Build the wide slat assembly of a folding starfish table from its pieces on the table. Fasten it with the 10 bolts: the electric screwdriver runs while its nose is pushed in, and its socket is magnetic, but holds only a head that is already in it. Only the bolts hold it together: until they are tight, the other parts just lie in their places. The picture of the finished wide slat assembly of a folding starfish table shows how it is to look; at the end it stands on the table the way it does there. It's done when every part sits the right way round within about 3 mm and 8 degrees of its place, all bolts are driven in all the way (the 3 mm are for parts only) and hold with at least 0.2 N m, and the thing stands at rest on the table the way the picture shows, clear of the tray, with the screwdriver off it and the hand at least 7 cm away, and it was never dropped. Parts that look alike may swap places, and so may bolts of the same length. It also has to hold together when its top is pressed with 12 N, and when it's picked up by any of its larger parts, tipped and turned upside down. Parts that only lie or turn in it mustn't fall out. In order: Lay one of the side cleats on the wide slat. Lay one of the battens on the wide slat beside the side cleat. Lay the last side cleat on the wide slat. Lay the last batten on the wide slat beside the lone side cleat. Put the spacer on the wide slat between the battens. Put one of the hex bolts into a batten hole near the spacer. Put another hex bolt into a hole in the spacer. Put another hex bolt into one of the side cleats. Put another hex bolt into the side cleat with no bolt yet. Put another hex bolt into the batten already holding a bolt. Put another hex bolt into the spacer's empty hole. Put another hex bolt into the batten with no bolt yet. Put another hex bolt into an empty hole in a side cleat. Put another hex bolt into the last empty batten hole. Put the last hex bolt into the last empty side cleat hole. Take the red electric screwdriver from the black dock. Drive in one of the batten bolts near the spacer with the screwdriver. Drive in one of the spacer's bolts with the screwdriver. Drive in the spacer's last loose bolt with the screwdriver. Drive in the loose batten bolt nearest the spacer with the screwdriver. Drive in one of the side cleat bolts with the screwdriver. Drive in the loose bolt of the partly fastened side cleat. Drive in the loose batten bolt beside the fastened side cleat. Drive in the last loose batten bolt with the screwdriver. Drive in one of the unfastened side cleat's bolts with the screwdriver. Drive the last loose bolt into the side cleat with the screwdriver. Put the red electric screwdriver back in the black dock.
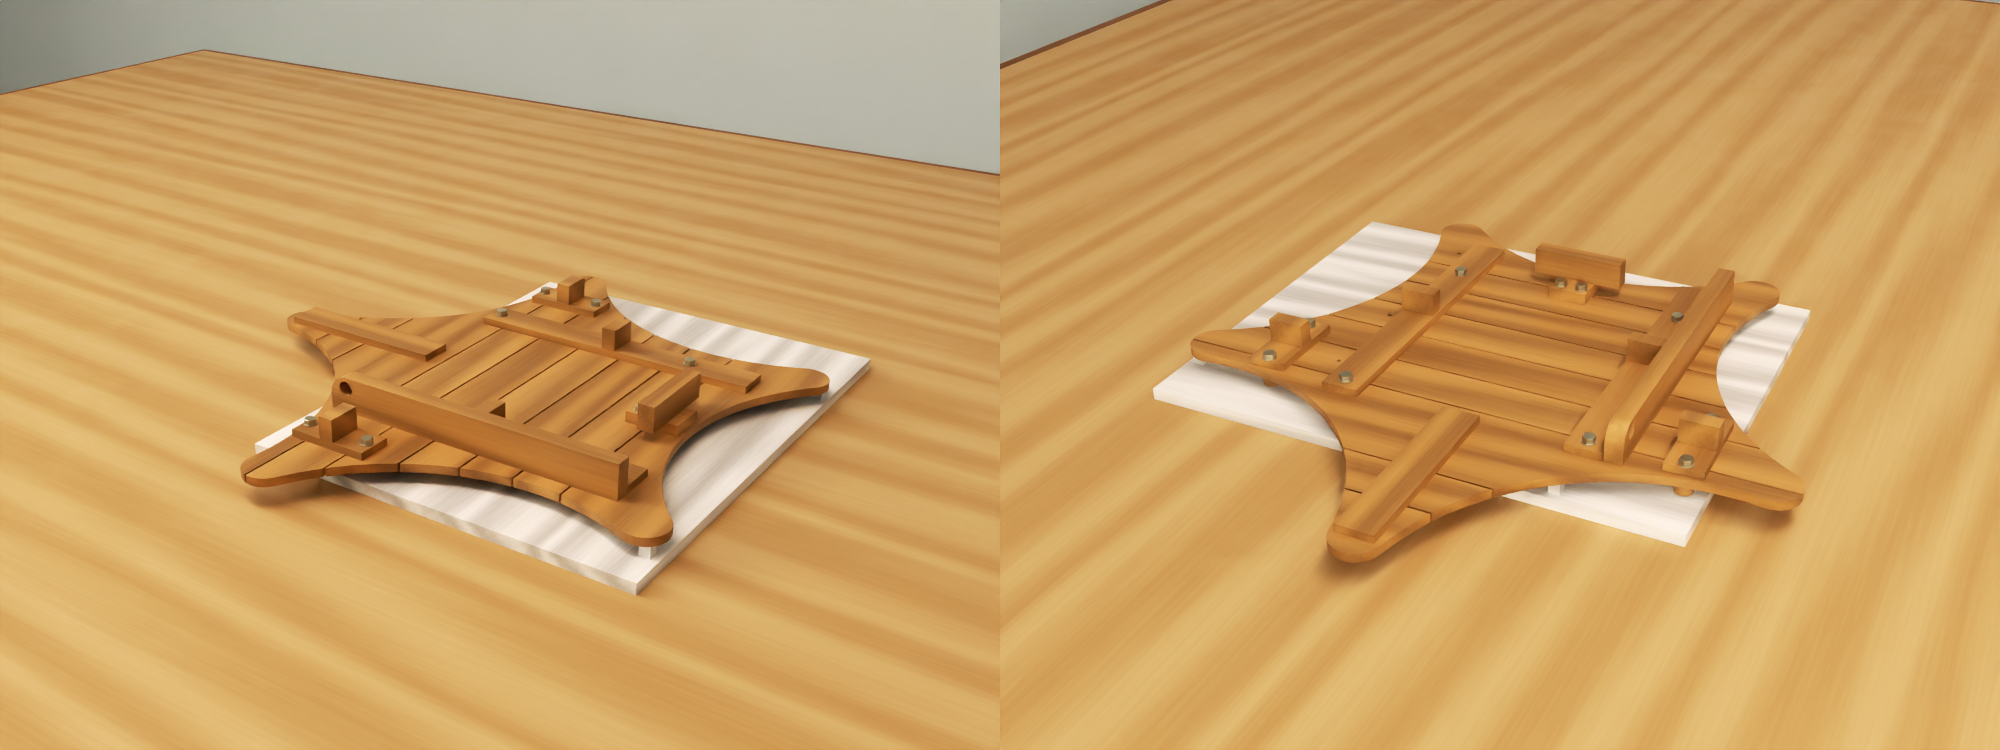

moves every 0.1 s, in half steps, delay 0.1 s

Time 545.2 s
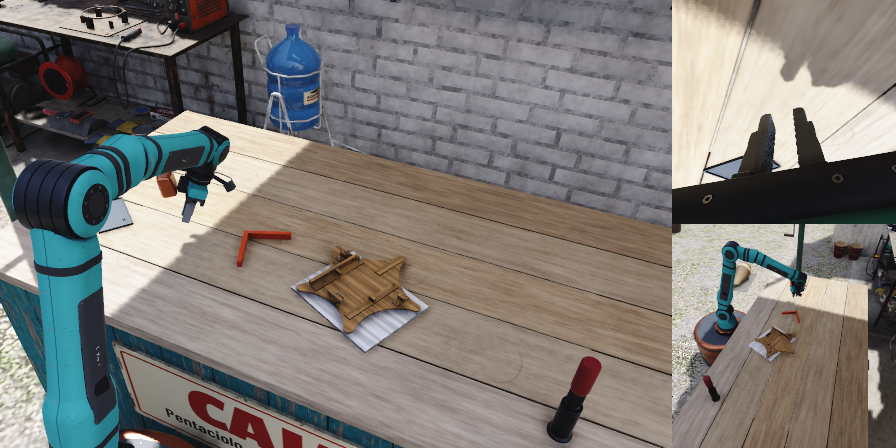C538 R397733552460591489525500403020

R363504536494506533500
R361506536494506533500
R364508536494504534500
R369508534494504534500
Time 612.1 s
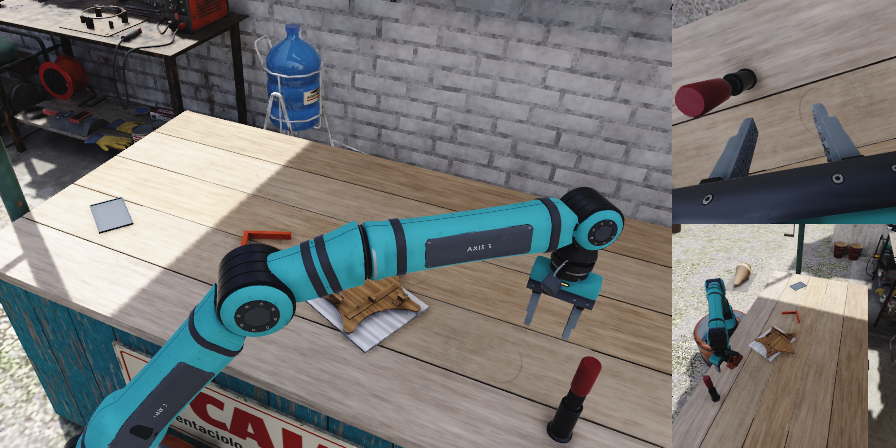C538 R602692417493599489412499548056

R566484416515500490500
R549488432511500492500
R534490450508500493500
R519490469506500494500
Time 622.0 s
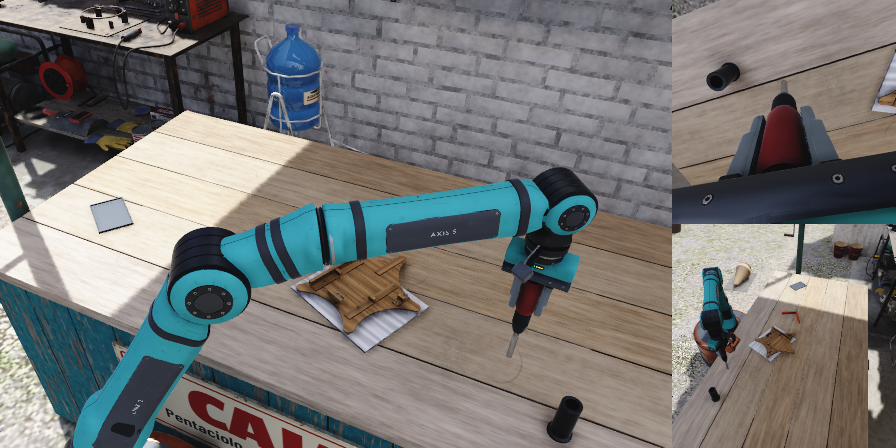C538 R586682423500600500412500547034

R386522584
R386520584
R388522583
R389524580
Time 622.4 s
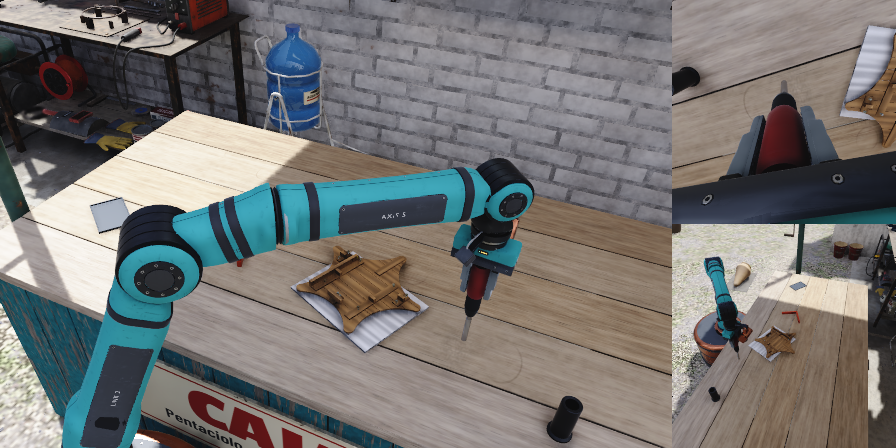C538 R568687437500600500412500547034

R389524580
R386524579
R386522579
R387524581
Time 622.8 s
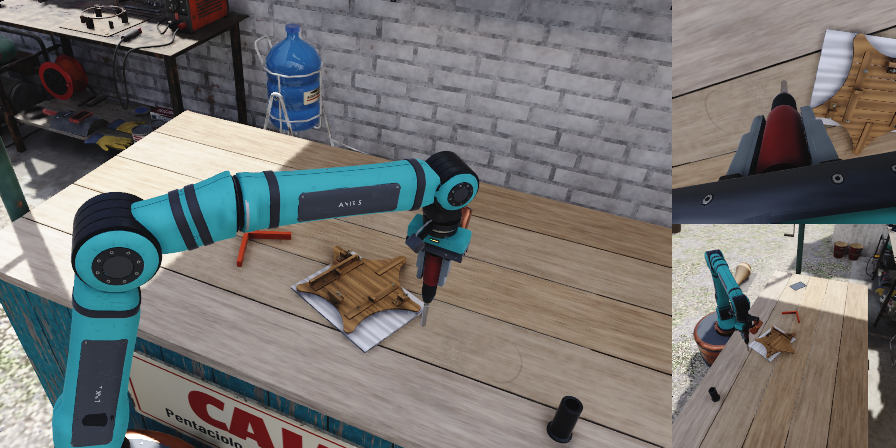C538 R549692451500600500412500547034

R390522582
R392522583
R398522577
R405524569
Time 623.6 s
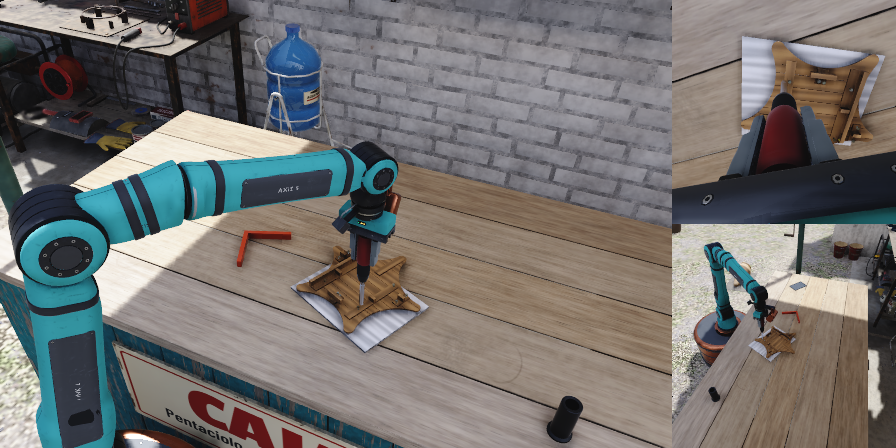C538 R518701474500600500412500547034

hold
hold
hold
hold
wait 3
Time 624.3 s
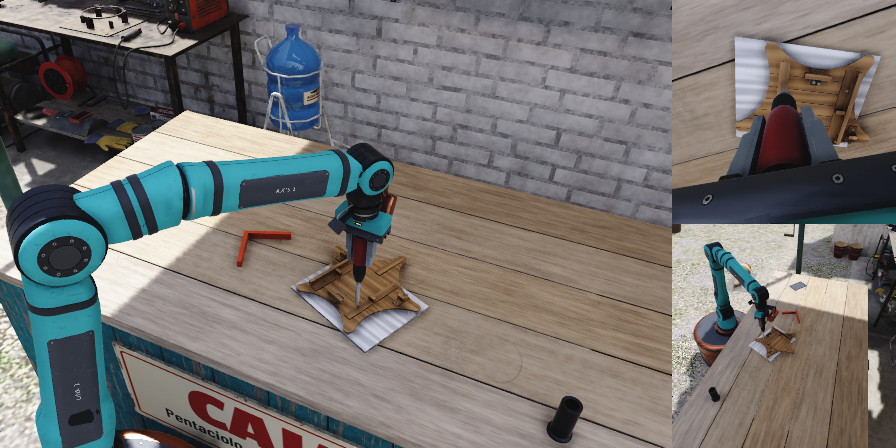C538 R517702475499600500412499547034

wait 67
R497496499
R500502500
R502508504
R504512503
R501512502
R500510500
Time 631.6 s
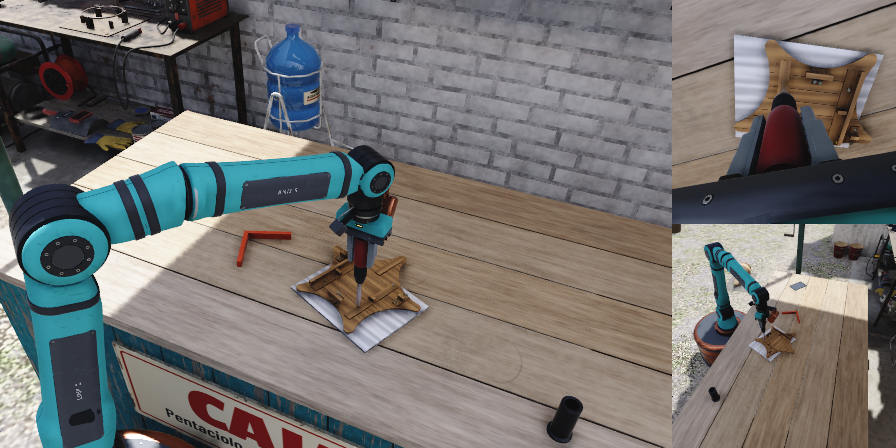C538 R518704476499600500412499547034

R497506499
R497502499
hold
R499498498
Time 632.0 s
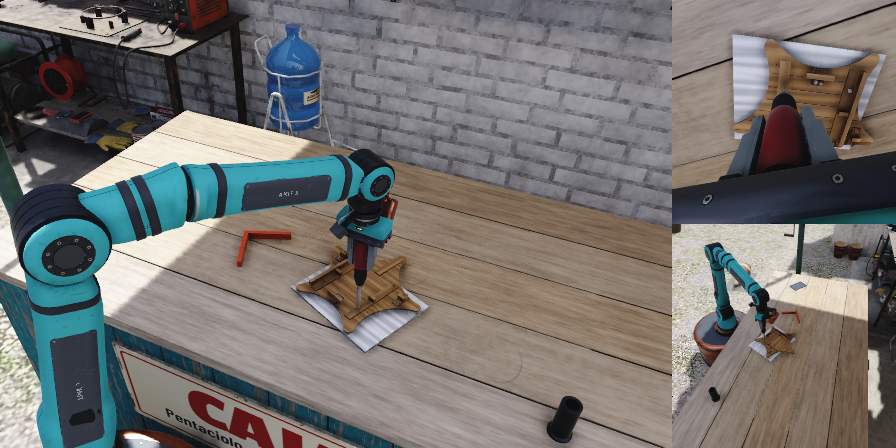C538 R518706476499600500412499547034

hold
R498496496
R498496496
R498500496
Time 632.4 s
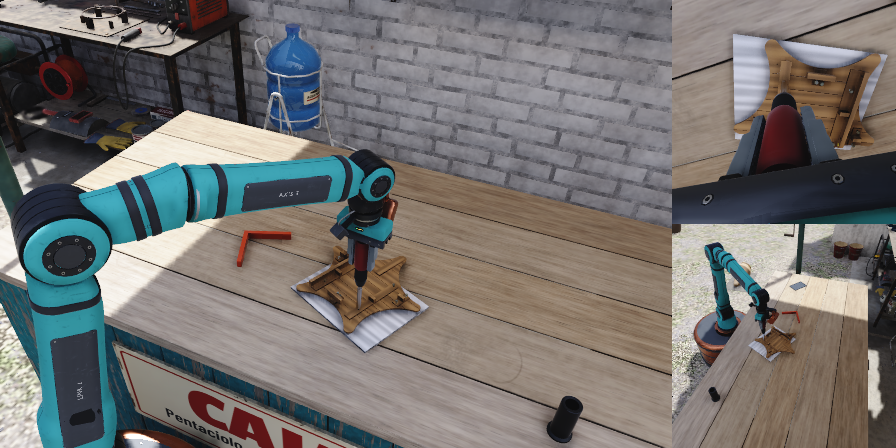C538 R518706475499600500412499547034

R497504499
R497508499
R497510499
R497510499
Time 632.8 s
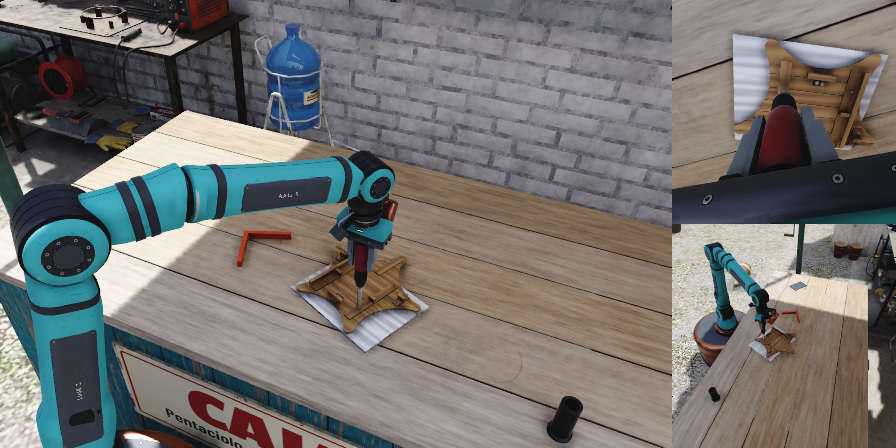C538 R518706475500600500412499547034

hold
hold
hold
hold
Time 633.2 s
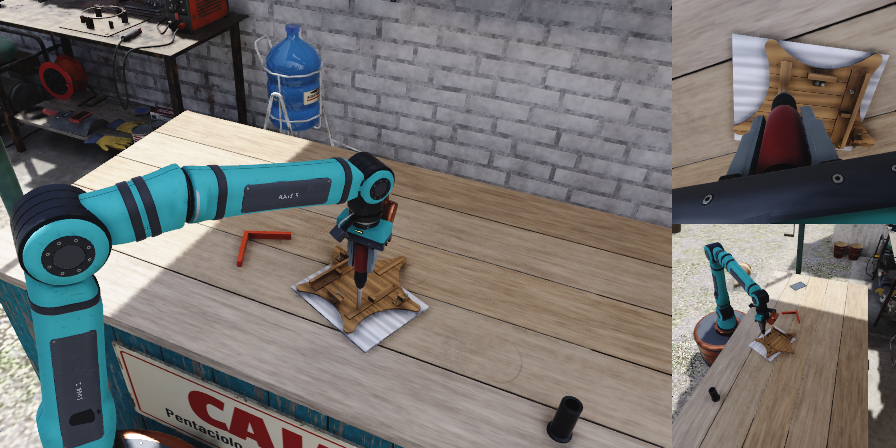C538 R518707475500600500412499547034

hold
hold
hold
R497506499
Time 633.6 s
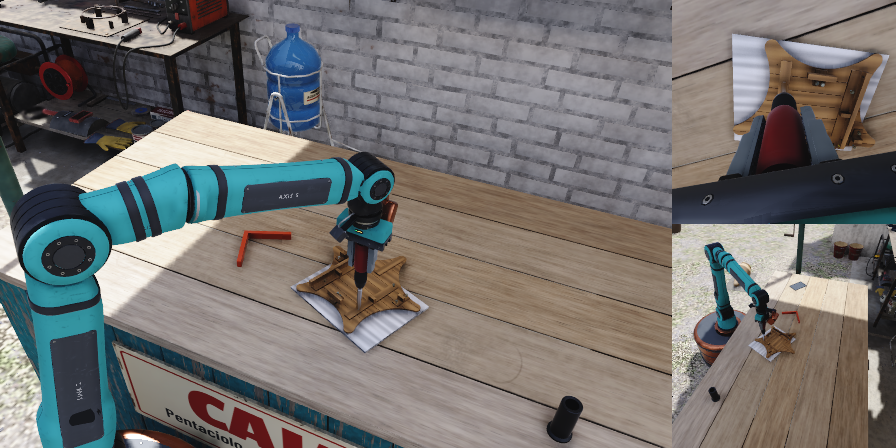C538 R518707475500600500412499547034

hold
hold
hold
hold
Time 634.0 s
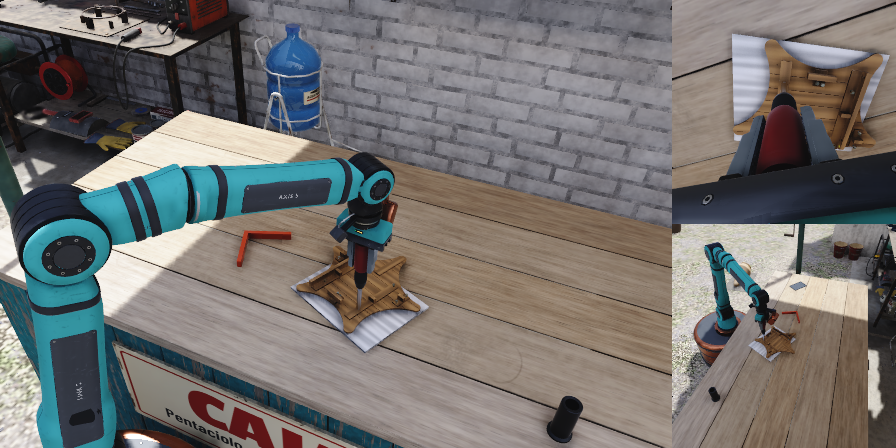C538 R518707475500600500412499547034

hold
hold
R497506499
hold
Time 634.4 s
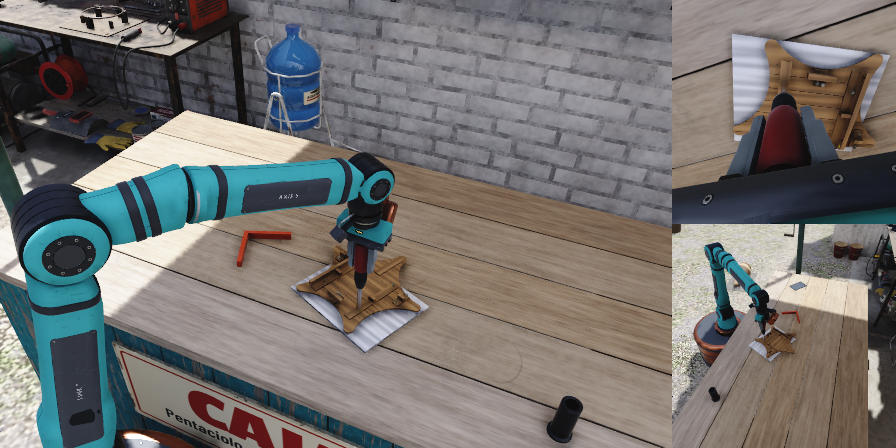C538 R518707475500600500412499547034

hold
hold
hold
hold
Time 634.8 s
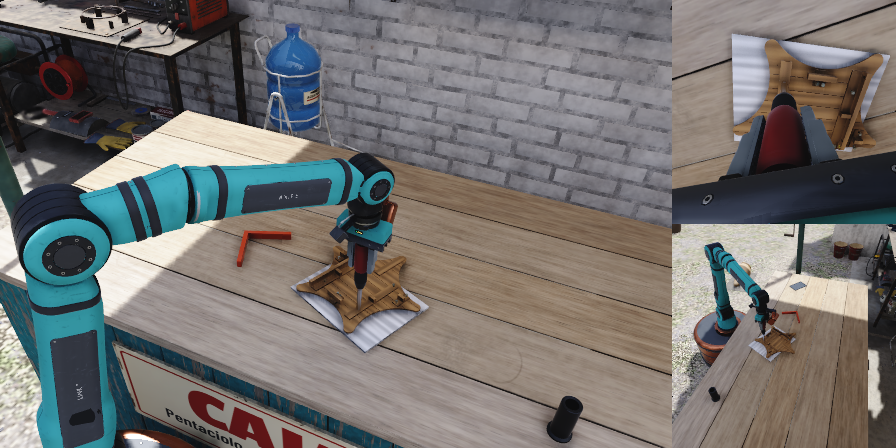C538 R518708475500600500412499547034

hold
hold
R497504499
hold
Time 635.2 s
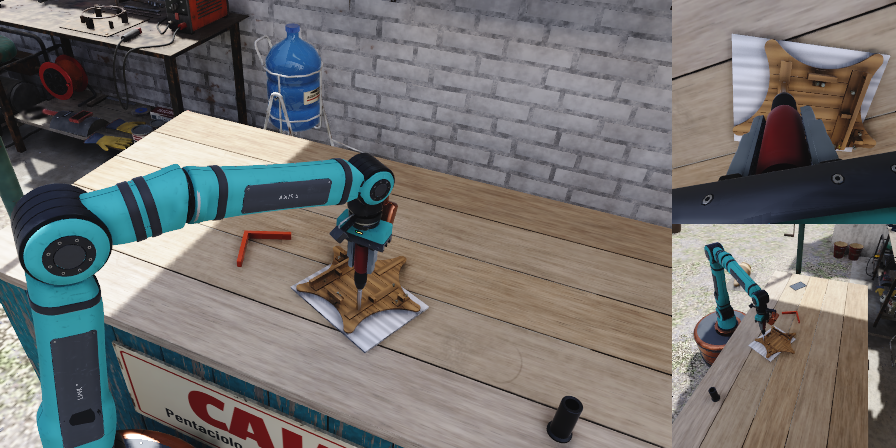C538 R518708475500600500412499547034

R497506499
hold
hold
hold
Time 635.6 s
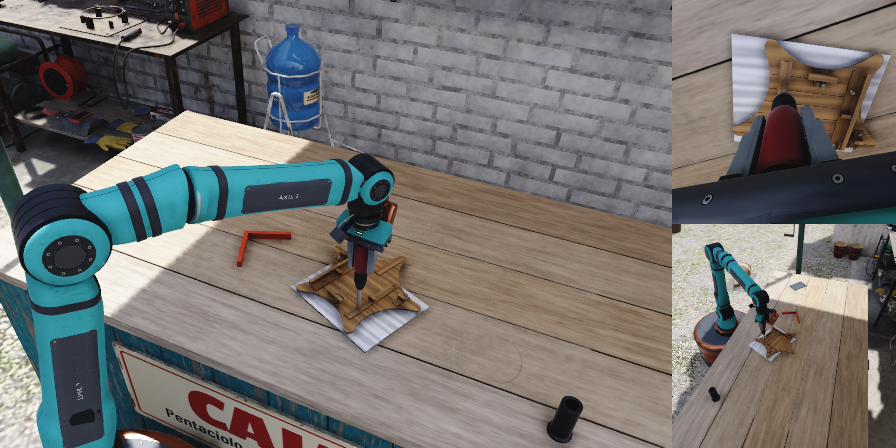C538 R518708475500600500412500547034

hold
hold
hold
R497504499
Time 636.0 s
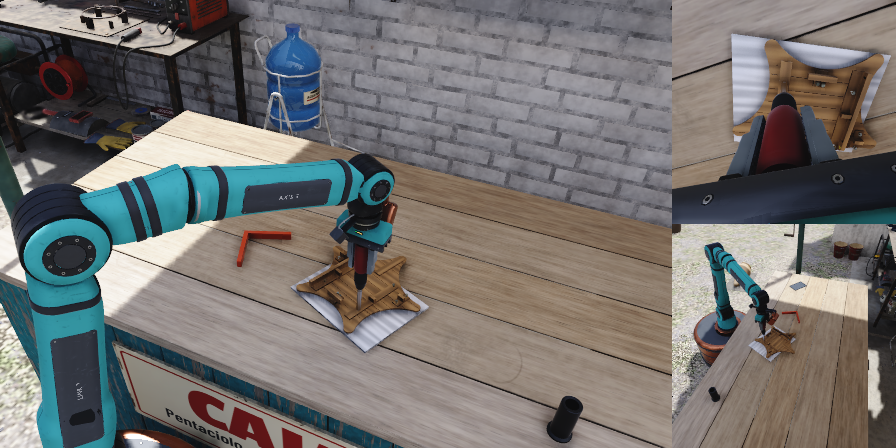C538 R518708475500600500412500547034

hold
hold
hold
hold
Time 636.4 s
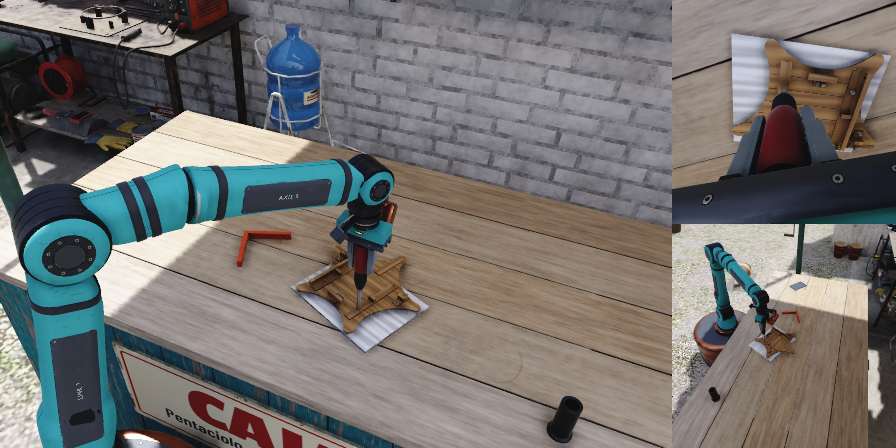C538 R518708475500600500412500547034

hold
hold
hold
hold
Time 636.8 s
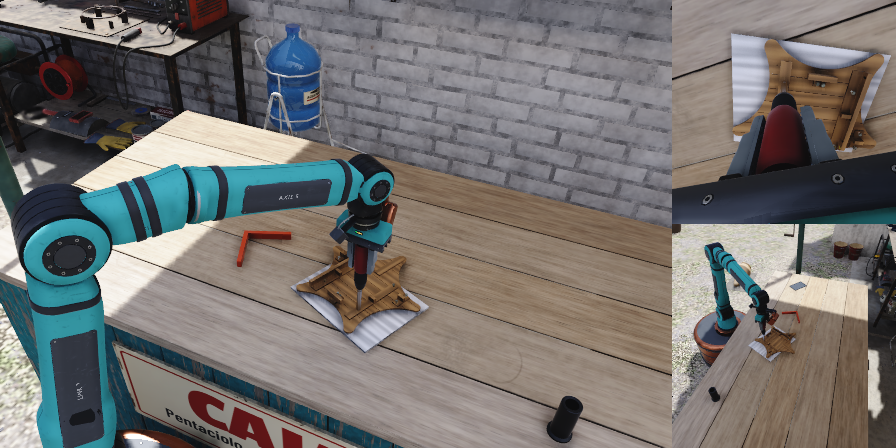C538 R518708475500600500412500547034

hold
hold
hold
hold
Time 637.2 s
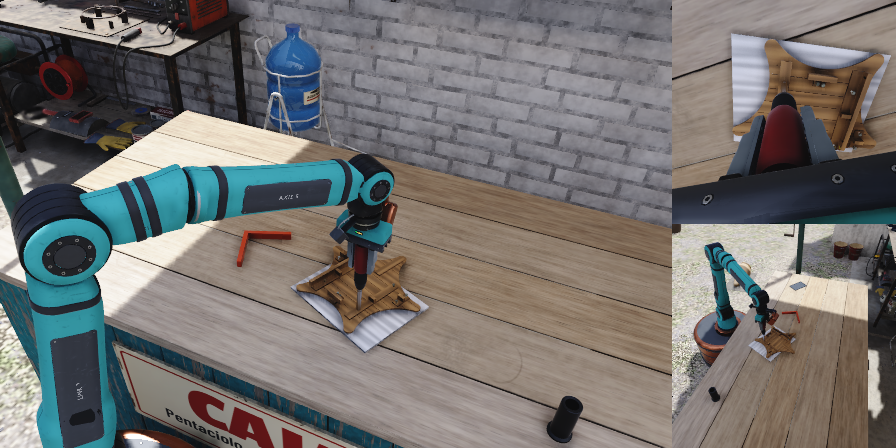C538 R518708475500600500412500547034

hold
hold
hold
hold
hold
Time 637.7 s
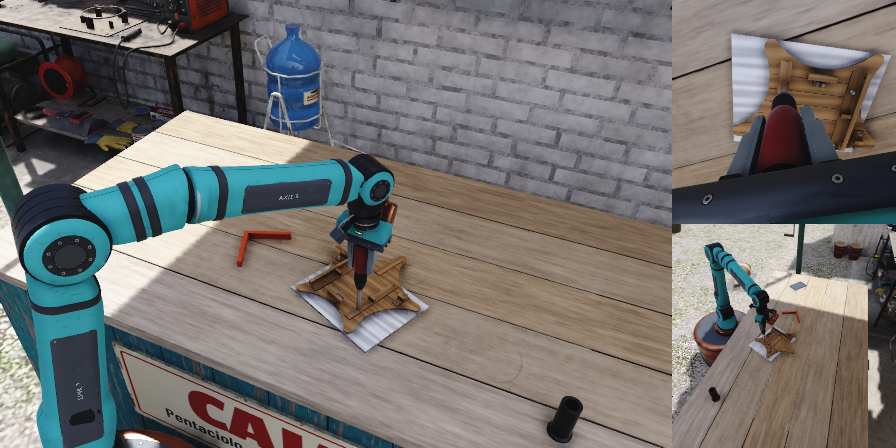C538 R518708475500600500412500547034

hold
hold
hold
hold
hold
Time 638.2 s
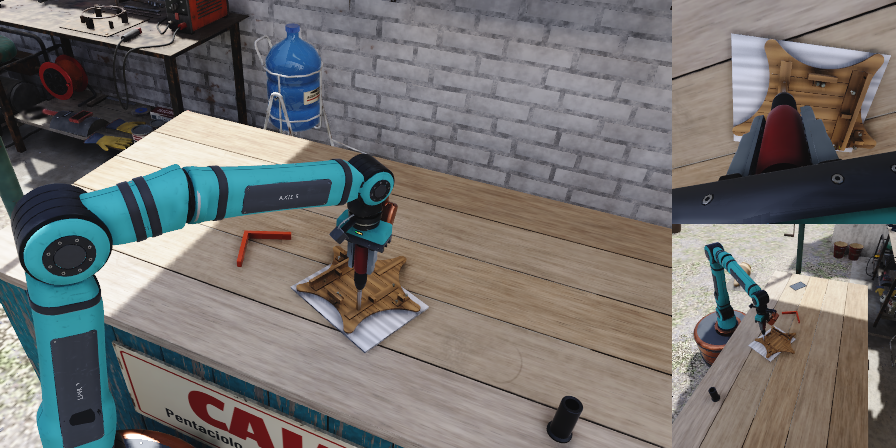C538 R518708475500600500412500547034

hold
hold
hold
hold
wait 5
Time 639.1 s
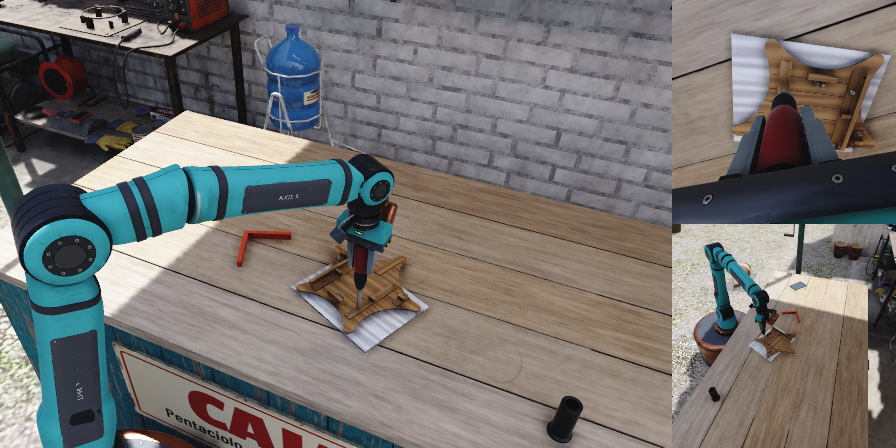C538 R518708475500600500412500547034

hold
hold
hold
hold
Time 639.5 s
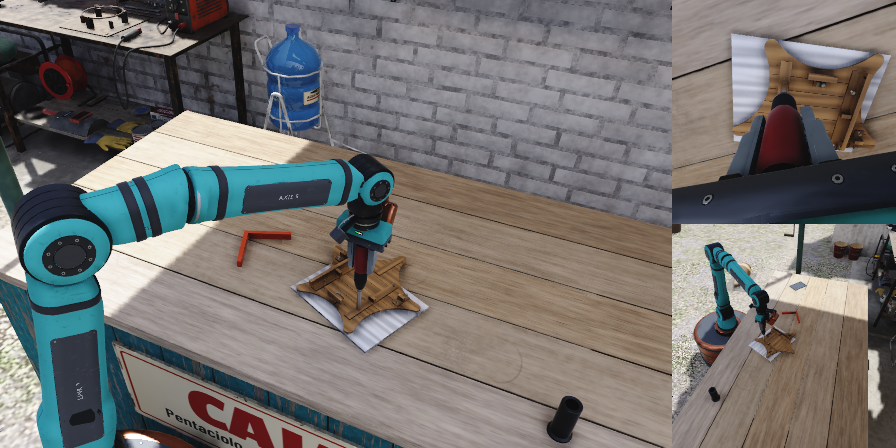C538 R518708475500600500412500547034

hold
hold
hold
hold
R496502500499500498500
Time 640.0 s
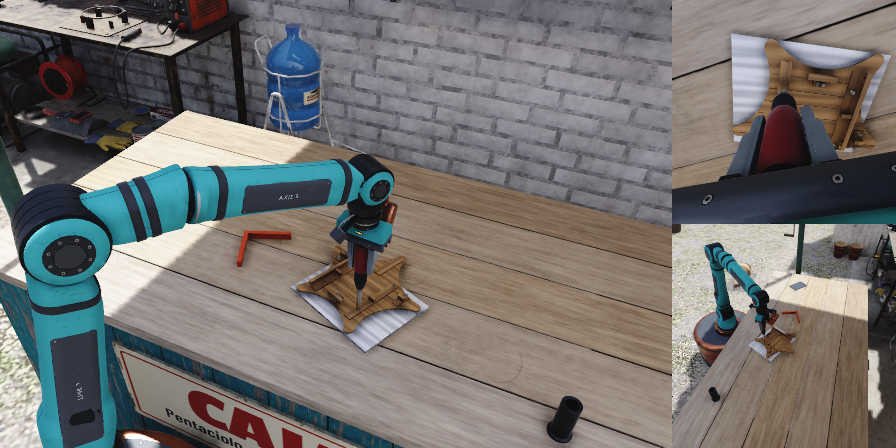C538 R518708475500600500412500547034

R491498505495500496500
R482496512491500487500
R471496522484500479500
R463500529480500472500
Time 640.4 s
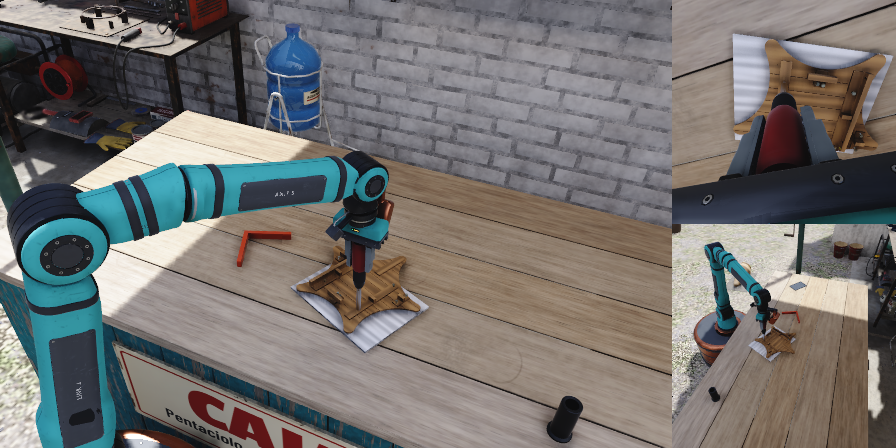C538 R516708477504600496412505547034

R460504531479500468500
R458508532479500468500
R457510530480500470500
R463508524484500474500
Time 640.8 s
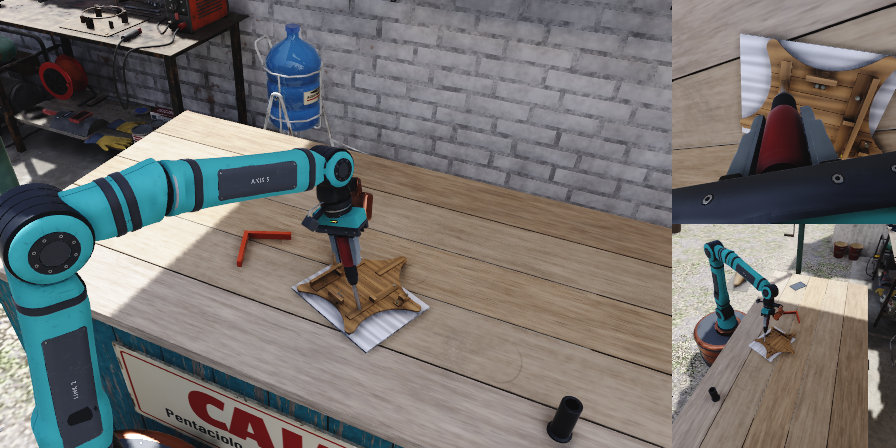C538 R510709482524595481416530545034

R473502514493500486500
R488488502502500499500
R502474490505500506500
R507470487506500508500
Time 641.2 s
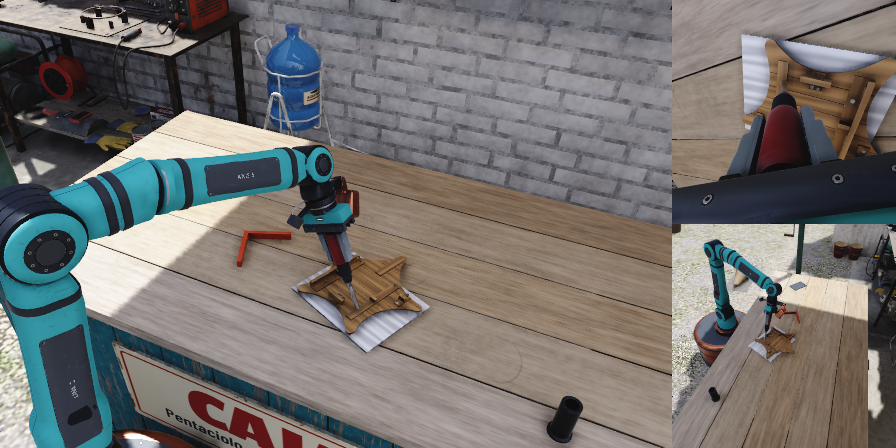C538 R507709484531592477418538543034

R505474493
R501478497505500504500
R496478502506500508500
R494474501509500513500
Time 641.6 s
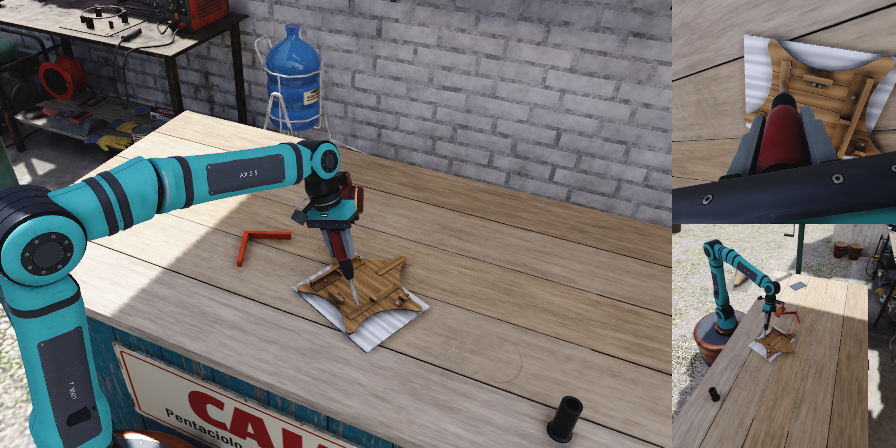C538 R508706483528594479417534544034

R494470501513500520500
R494474501517500523500
R495480503520500528500
R495490503520500525500
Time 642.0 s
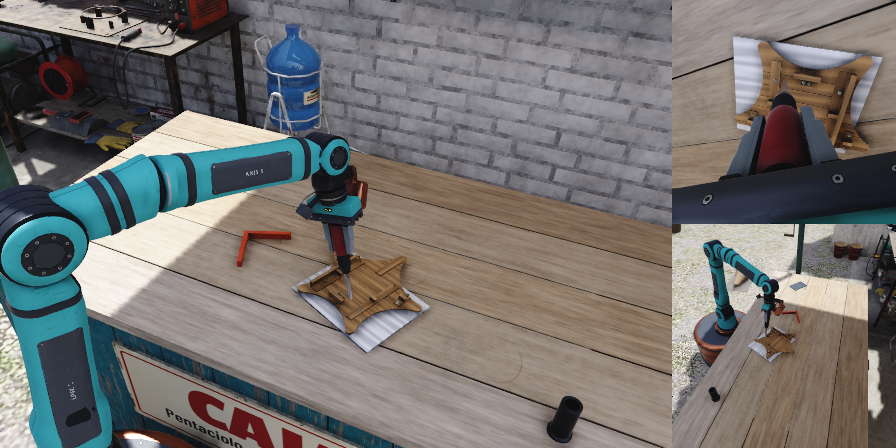C538 R507702483516598488414520546033

R495496503518500525500
R495500503514500517500
R495500503509500513500
R496500502507500508500
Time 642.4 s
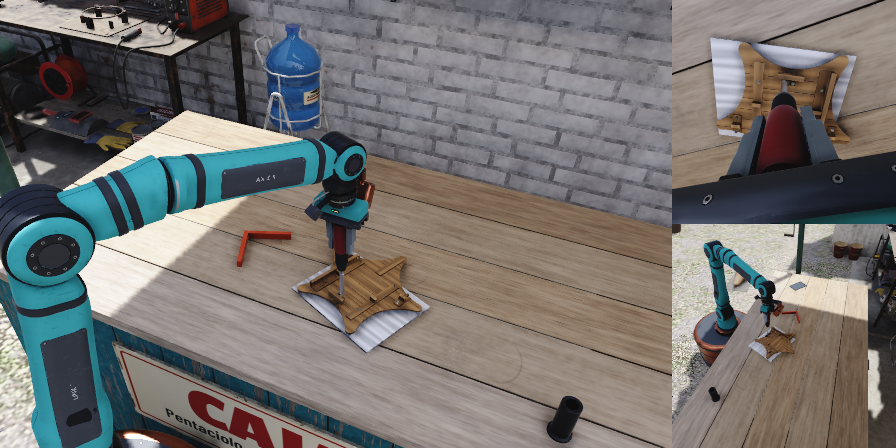C538 R507701484504600497412505547034

R497498499
hold
hold
hold
hold
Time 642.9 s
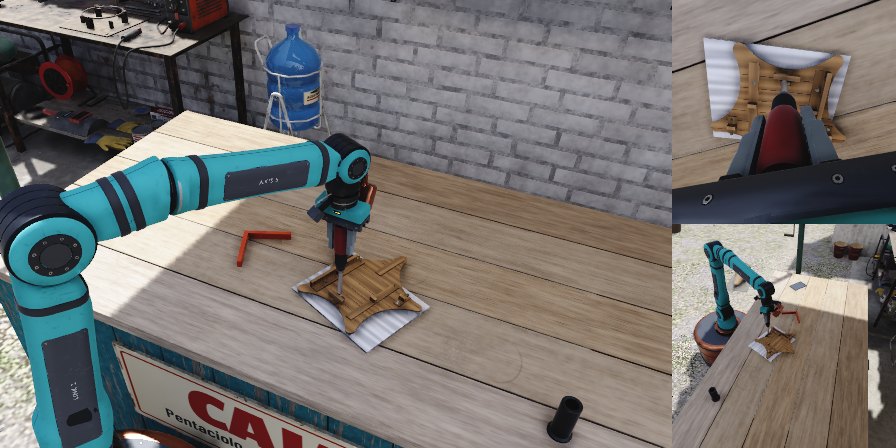C538 R507702484500600500412500548034

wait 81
R500498500
R503504501
R504508503
R501510502
R498508501
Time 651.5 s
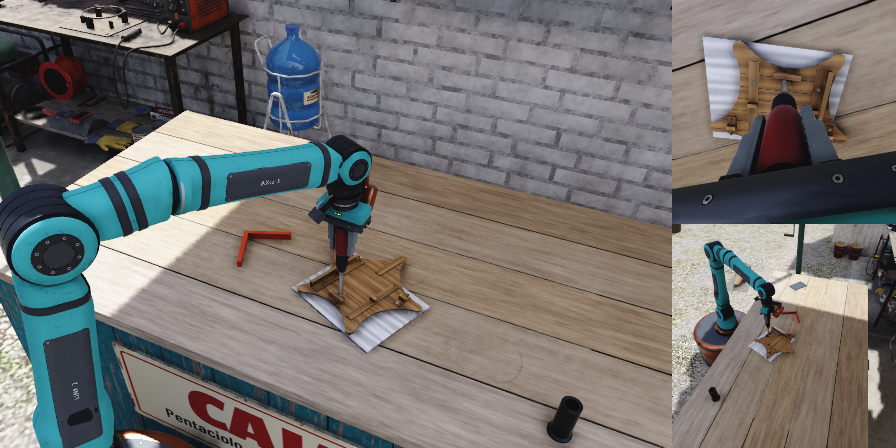C538 R507703484500600500412500548034

R497506499
hold
R499500498
hold
